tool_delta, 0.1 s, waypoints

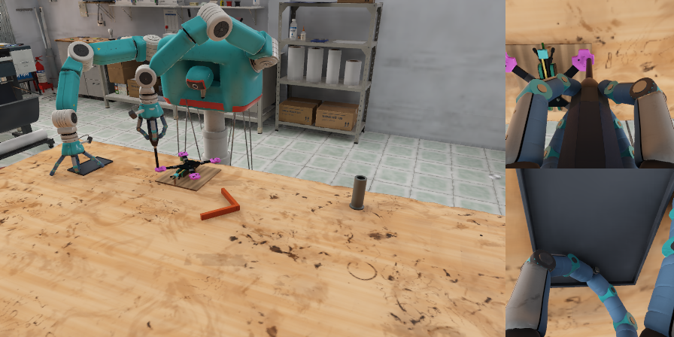R -692 634 1268, 7 99 -11, 35 -12 -93, 0, tips 0 -6 110, 90 0 113, 0 6 111, -93 0 111. L -355 459 1202, 0 100 1, -94 0 -35, 27, tips 0 20 121, 20 0 121, 0 -20 122, -20 0 122. Base. Camera 635, 0 44 90, 100 0 0

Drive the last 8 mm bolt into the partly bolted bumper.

R500499501500500500500t500501500i497500502m500498498r505500504 L500500506500500500485t500476485i465497474m501536473r535497474 B500500500
